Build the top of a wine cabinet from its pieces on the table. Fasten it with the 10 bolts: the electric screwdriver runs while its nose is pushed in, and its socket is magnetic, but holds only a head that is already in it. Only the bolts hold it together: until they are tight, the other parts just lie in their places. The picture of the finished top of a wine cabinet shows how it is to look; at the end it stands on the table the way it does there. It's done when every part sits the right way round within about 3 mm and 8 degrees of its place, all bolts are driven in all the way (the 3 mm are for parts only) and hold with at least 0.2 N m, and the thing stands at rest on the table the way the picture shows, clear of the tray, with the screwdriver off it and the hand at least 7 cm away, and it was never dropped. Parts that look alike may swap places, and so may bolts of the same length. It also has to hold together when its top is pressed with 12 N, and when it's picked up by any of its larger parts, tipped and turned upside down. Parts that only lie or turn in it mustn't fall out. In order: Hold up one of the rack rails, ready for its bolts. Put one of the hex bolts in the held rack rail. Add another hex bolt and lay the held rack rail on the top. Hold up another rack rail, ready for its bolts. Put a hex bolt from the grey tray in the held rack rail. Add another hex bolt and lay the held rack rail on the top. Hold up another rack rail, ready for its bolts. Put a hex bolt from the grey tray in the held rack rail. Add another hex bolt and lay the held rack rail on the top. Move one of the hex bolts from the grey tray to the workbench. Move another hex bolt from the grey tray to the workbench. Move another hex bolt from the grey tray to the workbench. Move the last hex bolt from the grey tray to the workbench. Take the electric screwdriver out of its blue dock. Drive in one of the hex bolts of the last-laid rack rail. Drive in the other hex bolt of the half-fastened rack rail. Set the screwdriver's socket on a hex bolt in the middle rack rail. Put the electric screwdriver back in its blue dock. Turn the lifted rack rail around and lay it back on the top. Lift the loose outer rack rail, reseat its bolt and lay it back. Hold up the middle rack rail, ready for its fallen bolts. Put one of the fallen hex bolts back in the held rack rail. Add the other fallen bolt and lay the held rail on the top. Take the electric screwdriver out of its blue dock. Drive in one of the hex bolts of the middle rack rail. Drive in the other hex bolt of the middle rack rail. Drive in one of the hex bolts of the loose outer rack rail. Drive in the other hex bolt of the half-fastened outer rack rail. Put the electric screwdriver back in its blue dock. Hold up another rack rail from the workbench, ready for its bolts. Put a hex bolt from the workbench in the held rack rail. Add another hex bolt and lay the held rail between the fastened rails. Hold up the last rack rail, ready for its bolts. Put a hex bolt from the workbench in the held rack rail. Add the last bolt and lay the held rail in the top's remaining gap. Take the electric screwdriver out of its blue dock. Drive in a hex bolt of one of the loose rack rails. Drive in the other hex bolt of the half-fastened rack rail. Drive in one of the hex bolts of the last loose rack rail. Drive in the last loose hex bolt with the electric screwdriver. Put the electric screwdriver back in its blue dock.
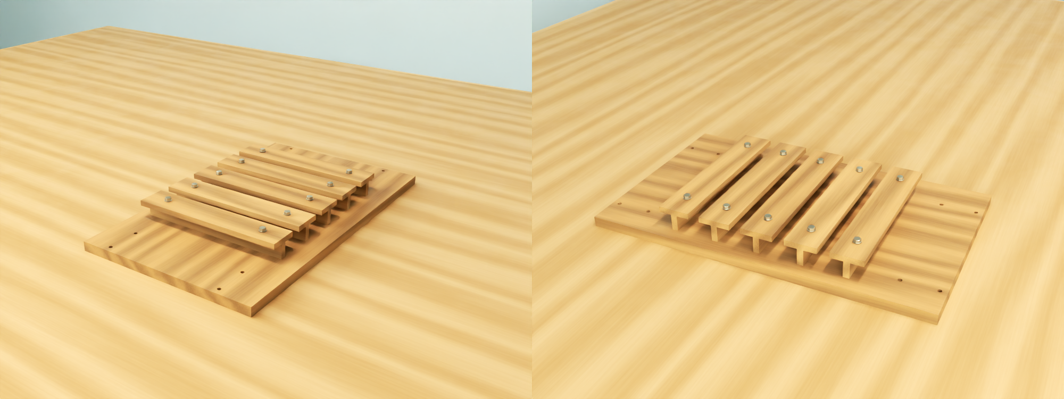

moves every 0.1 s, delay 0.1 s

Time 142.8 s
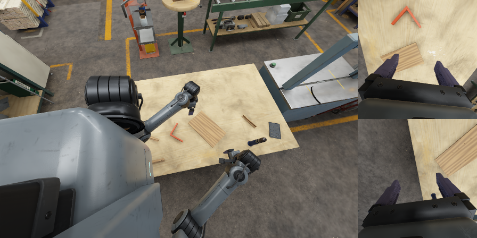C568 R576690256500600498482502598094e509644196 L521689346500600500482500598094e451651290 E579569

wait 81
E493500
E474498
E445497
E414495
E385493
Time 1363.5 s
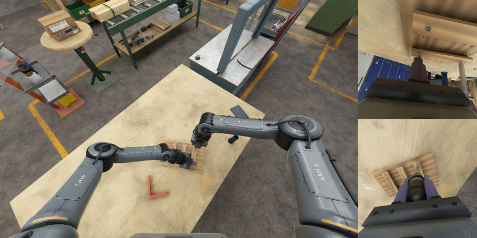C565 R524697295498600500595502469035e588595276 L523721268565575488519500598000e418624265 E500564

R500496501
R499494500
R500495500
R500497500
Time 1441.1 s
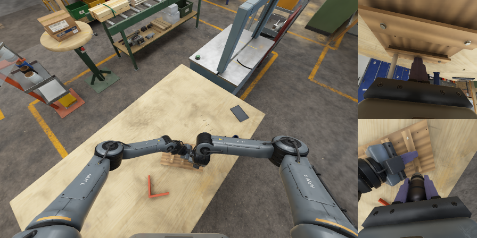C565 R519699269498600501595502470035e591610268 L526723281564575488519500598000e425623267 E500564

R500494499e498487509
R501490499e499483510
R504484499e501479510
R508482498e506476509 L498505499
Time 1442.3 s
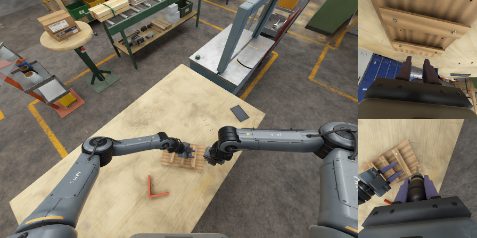C565 R542681274498600501587502451035e611582266 L518710283563576488518500598034e414616270 E500564

R540486528500522499500 L479476504
R540486529500523500500 L485482504
R541487527500523500500 L492490501
R541486528501522499500 L497495501
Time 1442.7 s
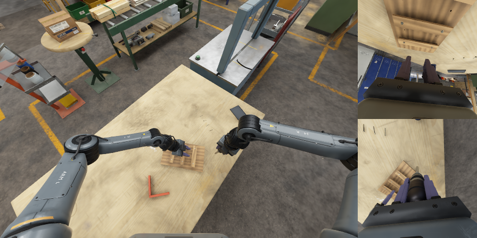C565 R560676286498600501565502424035e621578256 L511704284563576488518500598034e406612270 E500564

R540488529501520499500
R540492529500517500500
R541498528500512500500
R541504528500506500500
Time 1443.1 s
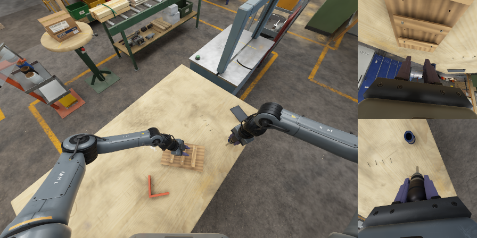C565 R578673299499600502543502410035e626575250 L511703284564576488518500598034e405612271 E500564

R539508527500503500500e501498500
R536509526 L500500500e499501502
R531507521
R522505515
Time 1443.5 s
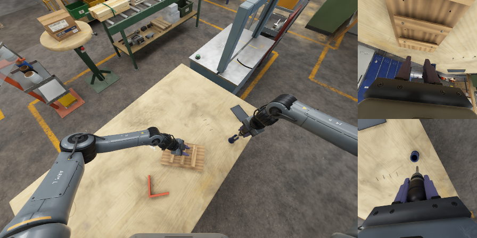C565 R594675310499600501541502409035e626573251 L511701285564576488518500598034e405610271 E500564

R513504509
R505501504
hold
hold
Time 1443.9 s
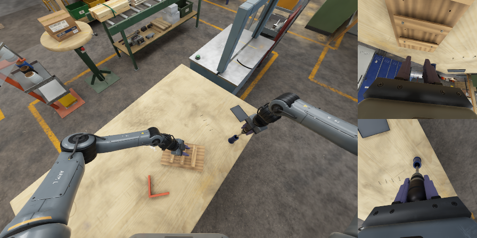C565 R597677312499600502541502409035e625574252 L511702284563576488518500598034e405611271 E500564

hold
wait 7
R501501500
R501504501
R501510501
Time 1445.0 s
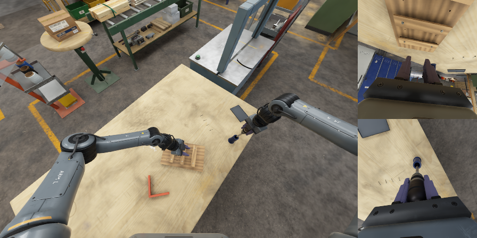C565 R597678312499600502541502409035e625575252 L511702284564576488518500598034e405611271 E500564

R501519501
R502527501
R502533500
R501534500
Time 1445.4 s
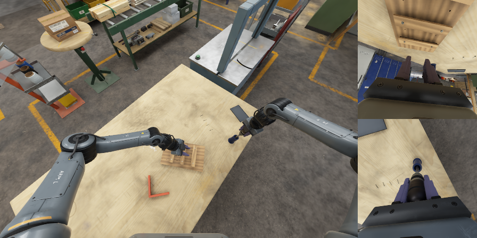C565 R598690313499600501541502409035e622580254 L511702284563576488518500598034e405611271 E500564

R501531500
R501525501
R501518501
R500512501
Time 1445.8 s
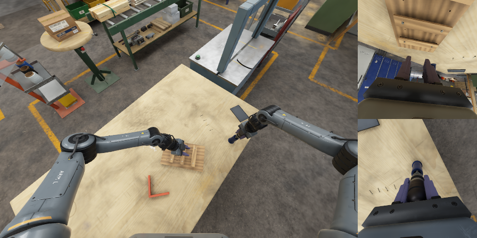C565 R598702313499600501541502409035e619586257 L511702284563576488518500598034e405611271 E500564

R500508500
R500504500
hold
R501500500
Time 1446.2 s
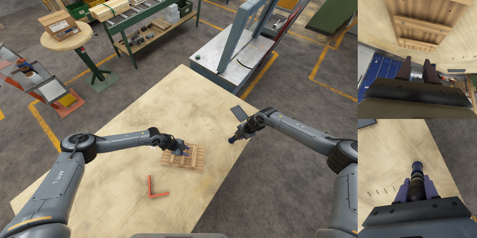C565 R598704313499600502541502409035e618587257 L511702284563576488518500598034e405611271 E500564

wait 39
R501500500500500499525
hold
hold
hold
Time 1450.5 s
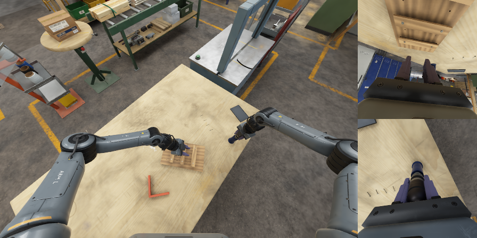C565 R598704312499600501541502409046e618588257 L511702284563576488518500598034e405611271 E500564

hold
hold
R499499500
R500495500
R500489500
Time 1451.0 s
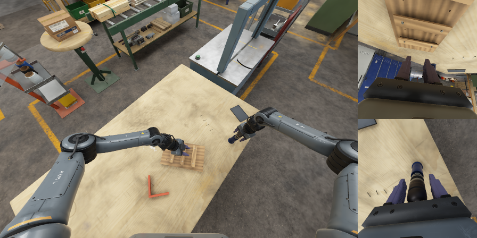C565 R598704312500600501541502409060e619587257 L511702284564576488518500598034e405611271 E500564

R500479501
R500469501
R499463498
R495462495
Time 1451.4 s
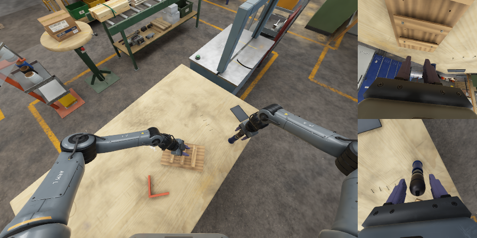C565 R598693313500600502541502409060e623581254 L511702284564576488518500598034e405611271 E500564

R488469489
R480478482e508488491
R471489474
R466496468
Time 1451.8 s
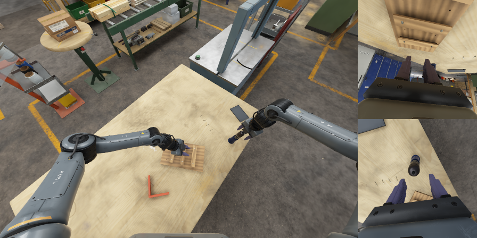C565 R591681306500600502541502409060e626576250 L511702284564576488518500598034e405611271 E500564

R465500467
R468500471
R475500478
R483500486500500501500
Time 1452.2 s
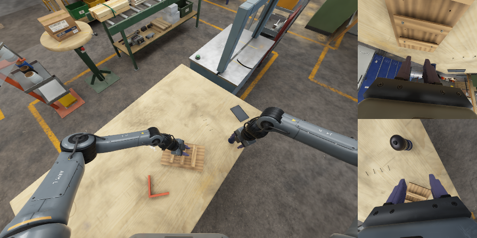C565 R577680293500600502541502409060e627578249 L511702284564576488518500598034e405611271 E500564

R491500493
hold
hold
hold
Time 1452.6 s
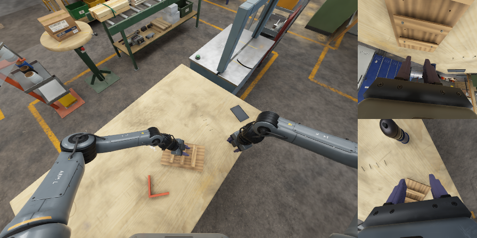C565 R574680290499600502541502409060e627578249 L511702284564576488518500598034e405611271 E500564

hold
B498502503
B494507510
B489514517
B484520524
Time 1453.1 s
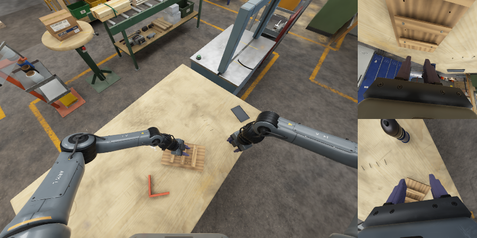C564 R577678293499600502542502409060e628576252 L515700286564576489517500599034e407609269 E500564

B480524531
B476529538
B472534544
B468538549
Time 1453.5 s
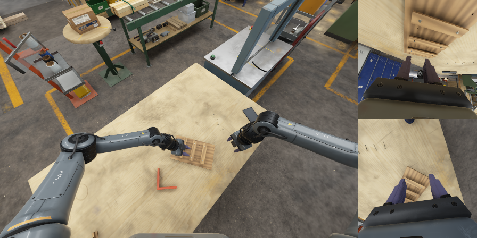C564 R572678293499600502545502411060e623576255 L510700284564576491513500599034e401609262 E500564

B464541554
B461544559
B459547563
B457550566
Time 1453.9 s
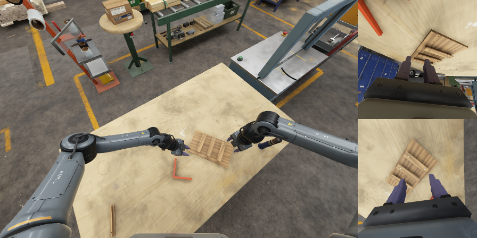C565 R568681288499600502546502411060e619579250 L506703279564576491513500599034e396612255 E500564

B455551568
B454552569
B453552570
B453552570
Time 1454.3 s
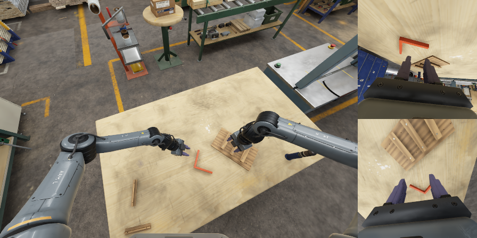C564 R569680291499600502545502411060e620578253 L507702282564576491513500599034e397611258 E500564

B454552569
B455551568
B457549566
B459547562
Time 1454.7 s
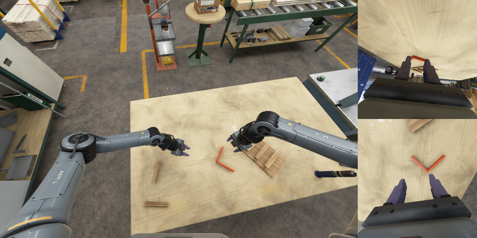C564 R566678294499600502546502411060e617576256 L504700284564576492513500599034e395609260 E500564

B462544558
B465541554
B468538550
B472533544
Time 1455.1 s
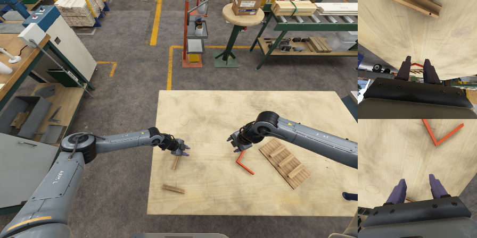C564 R570679293499600502545502411060e622577255 L508701284564576491514500599034e399610263 E500564

B476528537
B481524530
B485519524
B490513517
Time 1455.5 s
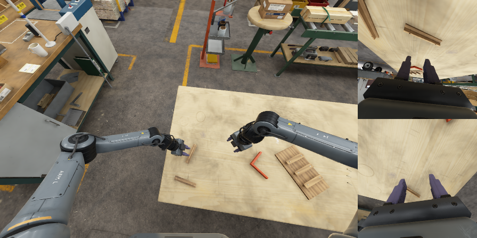C564 R572682292499600502543502410060e625580252 L510704285564576489516500599034e402613268 E500564

B494507510
hold
hold
hold
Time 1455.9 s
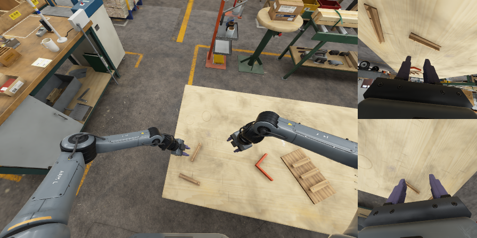C564 R580679291499600502541502409060e633577250 L517701285564576488518500598034e411609271 E500564

hold
hold
hold
hold
